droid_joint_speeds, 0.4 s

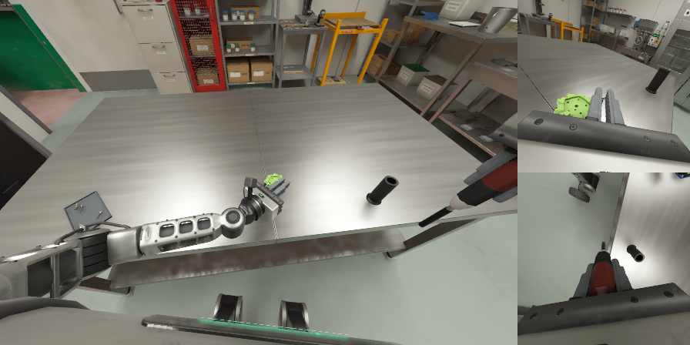R joints 103 86 -85 123 101 -105 -87, 317 -361 287, 0 0 -100, 81 58 0, 30. L joints 28 28 -76 100 123 28 97, 449 -44 78, 76 -64 -13, -64 -77 3, 8. Torso joints 413. Base. Head 5 50. Camera 117 7 521, 64 6 -77, 9 -100 0

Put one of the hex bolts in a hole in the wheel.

[0.00, 0.00, 0.00, 0.00, 0.00, 0.00, 0.00, 0.82, 0.01, 0.00, 0.02, -0.04, -0.01, -0.04, 0.03, 1.00, 0.000, 0.000, 0.000, 0.000, 0.00, 0.00]
